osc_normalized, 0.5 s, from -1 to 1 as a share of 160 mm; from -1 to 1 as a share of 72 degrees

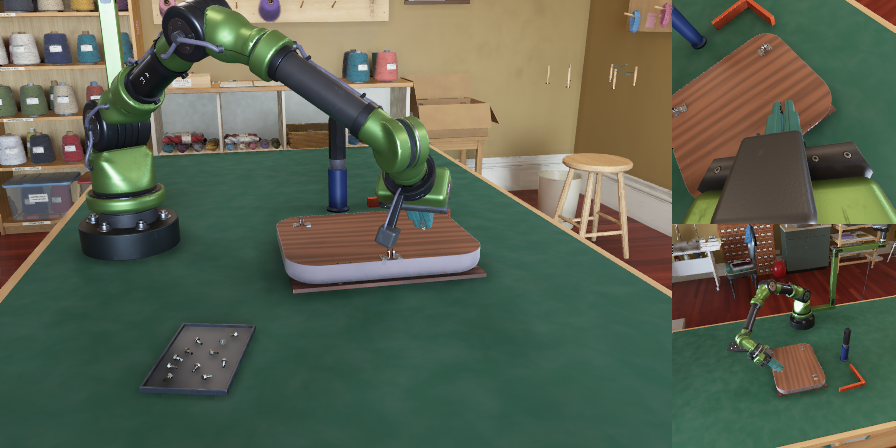R 470 -231 93, 36 67 -65, 88 -48 0, 5. Camera 200 -1078 375, 15 94 -32, 99 -16 -1

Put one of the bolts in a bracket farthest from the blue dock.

[-0.172, -0.030, 0.021, -0.420, 0.265, -0.099, 0.90]
